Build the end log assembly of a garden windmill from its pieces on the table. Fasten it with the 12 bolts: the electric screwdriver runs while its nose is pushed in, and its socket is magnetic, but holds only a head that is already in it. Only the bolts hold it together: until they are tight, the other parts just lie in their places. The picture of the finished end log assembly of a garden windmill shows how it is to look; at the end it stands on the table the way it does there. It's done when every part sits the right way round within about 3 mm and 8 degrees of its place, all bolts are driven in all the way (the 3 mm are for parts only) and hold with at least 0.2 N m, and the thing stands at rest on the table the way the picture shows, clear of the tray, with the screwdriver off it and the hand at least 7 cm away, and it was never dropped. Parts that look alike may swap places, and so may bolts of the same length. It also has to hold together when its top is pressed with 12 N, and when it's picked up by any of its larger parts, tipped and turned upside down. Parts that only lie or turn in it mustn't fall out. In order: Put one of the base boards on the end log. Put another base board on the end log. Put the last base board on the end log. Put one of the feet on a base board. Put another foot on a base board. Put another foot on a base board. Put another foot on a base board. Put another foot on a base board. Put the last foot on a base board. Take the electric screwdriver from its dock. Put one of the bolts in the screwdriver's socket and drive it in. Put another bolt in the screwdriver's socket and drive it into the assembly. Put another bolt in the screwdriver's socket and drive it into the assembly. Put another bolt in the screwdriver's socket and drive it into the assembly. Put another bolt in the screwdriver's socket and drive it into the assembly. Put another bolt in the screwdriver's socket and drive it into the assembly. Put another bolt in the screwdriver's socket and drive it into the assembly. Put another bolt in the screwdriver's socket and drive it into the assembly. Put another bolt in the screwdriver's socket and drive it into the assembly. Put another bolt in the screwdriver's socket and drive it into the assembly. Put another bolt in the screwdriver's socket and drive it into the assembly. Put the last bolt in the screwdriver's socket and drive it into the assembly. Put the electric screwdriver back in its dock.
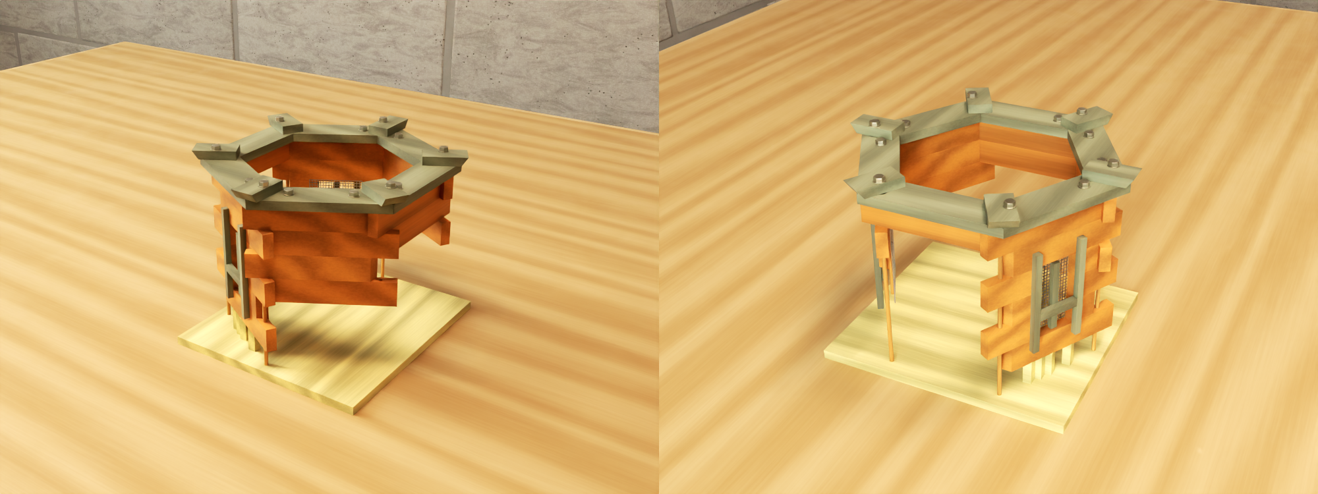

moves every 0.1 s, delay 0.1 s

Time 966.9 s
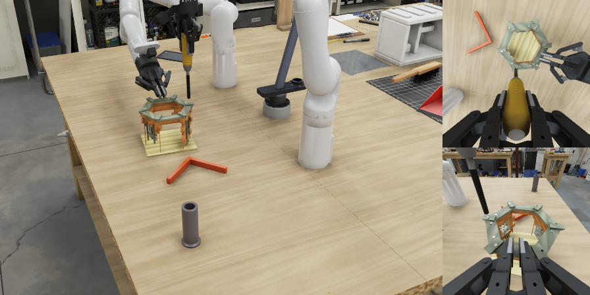C530 R450669623540541418410500456008e406606760 L473626613500600501435499576030e546532586

hold
hold
hold
hold
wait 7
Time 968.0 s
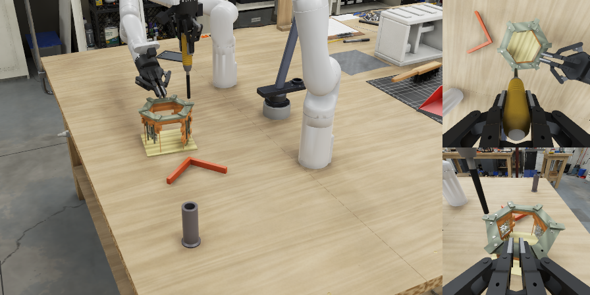C530 R450669623540541418410500456008e406606760 L473626613500600501434499576030e546532586

hold
L500501500
L500503500
hold
hold
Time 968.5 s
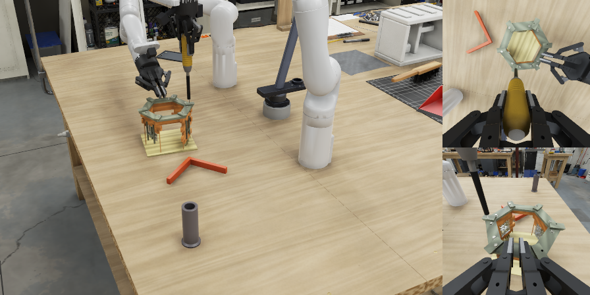C530 R450669623540541418410500456008e406606760 L473627613500600501434499576030e546532586

L500499501
L499499501
L499500502499500500500
hold
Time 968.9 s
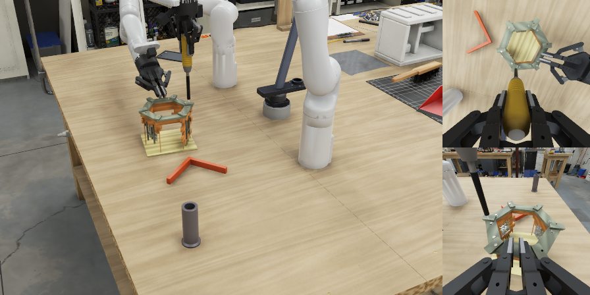C530 R450669623540541418410500456008e406606760 L473627613500600500434499575030e546532586

L500501501
L500501500
L500502500
L501503500
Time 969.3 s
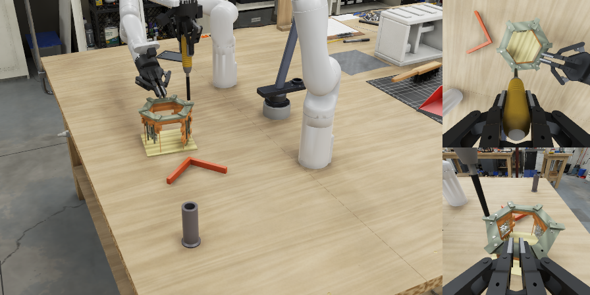C530 R450669623540541418410500456008e406606760 L473628613500600500434500575030e546532587

hold
hold
hold
hold
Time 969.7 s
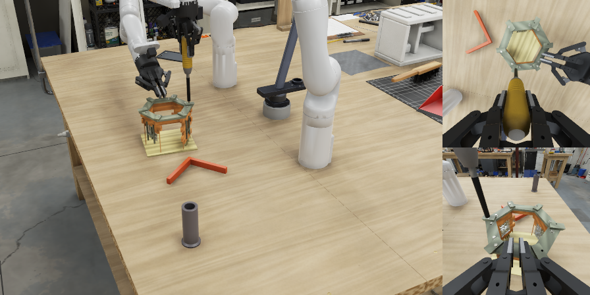C530 R450669623540541418410500456008e406606760 L473629613500600500434500575030e546532587

hold
hold
hold
hold
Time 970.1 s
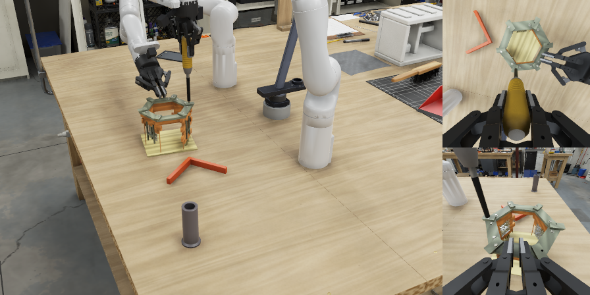C530 R450669623540541418410500456008e406606760 L473629613499600500434500576030e546532587

hold
hold
hold
hold
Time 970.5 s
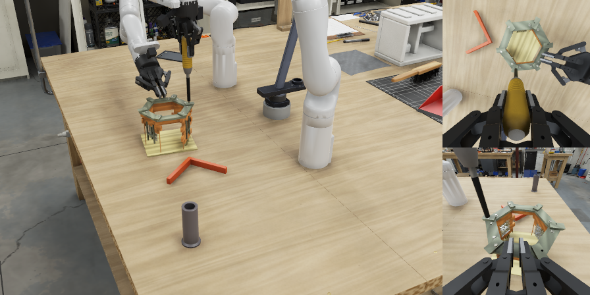C530 R450669623540541418410500456008e406606760 L473629613499600500434500576030e546532587

hold
hold
hold
hold
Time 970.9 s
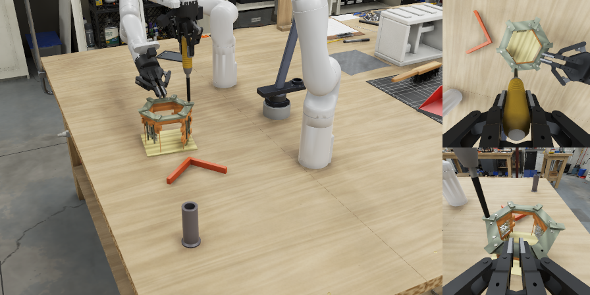C530 R450669623540541418410500456008e406606760 L473629613499600500434500576030e546532587

L500500500
R500502500 L500501500
R500503500 L500503500
R500504501 L500505500
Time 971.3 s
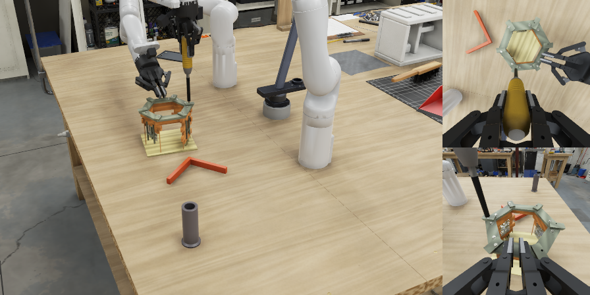C530 R450669623540541418410500456008e406606760 L473629613500600500434500576030e546532587

R500504501 L500506500
R500505501 L500506500
R500506501
R500507501
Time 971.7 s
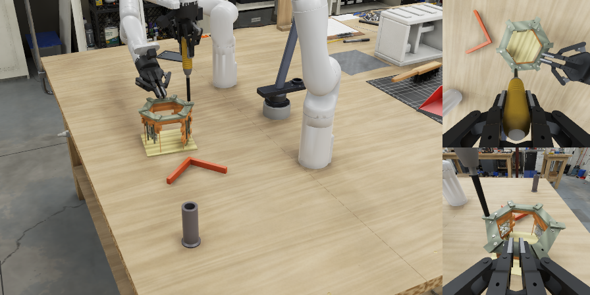C530 R450669623540541418410499456008e406608761 L473629613500600500434500575030e545532587

hold
hold
hold
L500505500
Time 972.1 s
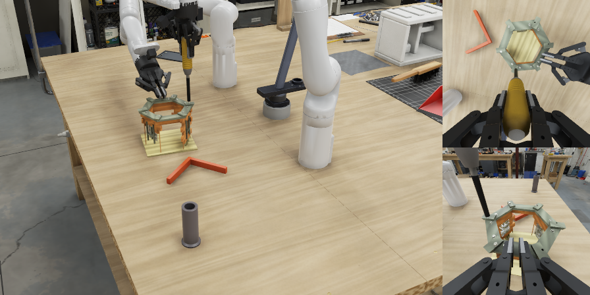C530 R450669623541540418410500456008e406609761 L473630613500600499434500575030e545532587

hold
L500506500
hold
hold
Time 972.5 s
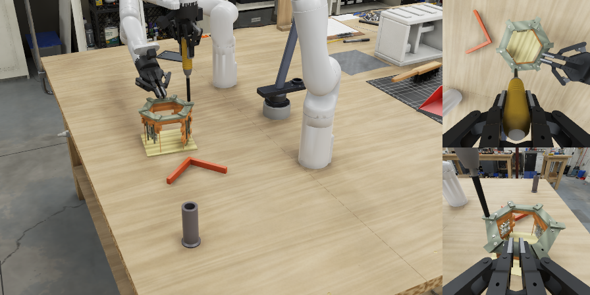C530 R450669623541540418410500456008e406609761 L473630613500600499434500575030e545532587

hold
hold
L500506500
hold
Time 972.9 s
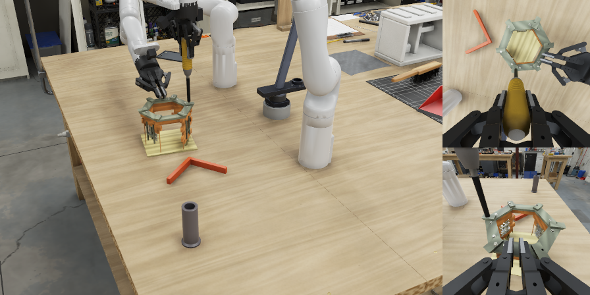C530 R450669623541540418410500456008e406609761 L473630613500600499434500575030e545532587

hold
hold
hold
L500506500
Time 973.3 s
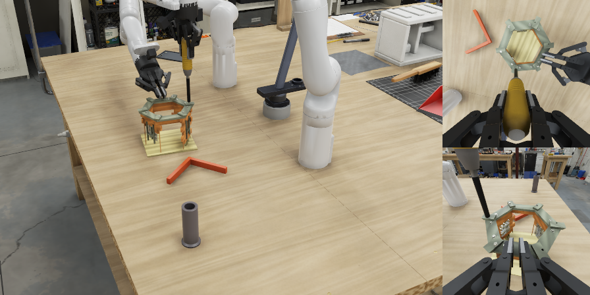C530 R450669623541540418410500456008e406609761 L473630613500600499434500575030e545532587

L501506500
hold
L501506500
L500506500
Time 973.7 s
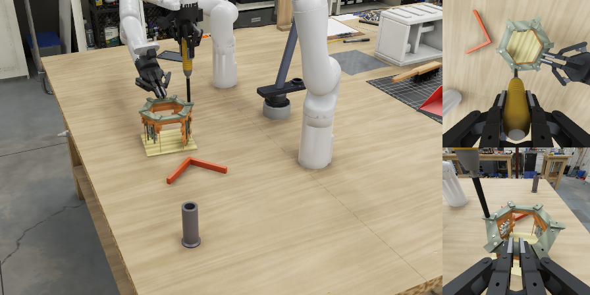C530 R450669623541540418410500456008e406609761 L473630613499600499434500575030e545532587

hold
L500506500
hold
hold
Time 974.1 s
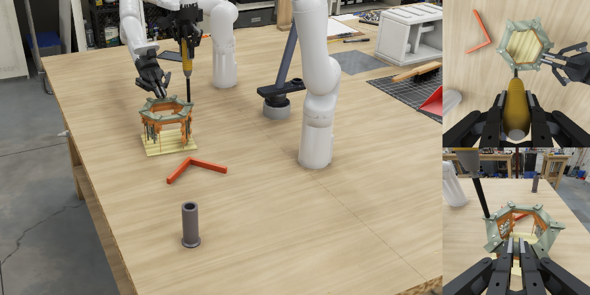C530 R450669623541540418410500456008e406609761 L473631613500600499434500575030e545532587

hold
hold
hold
hold
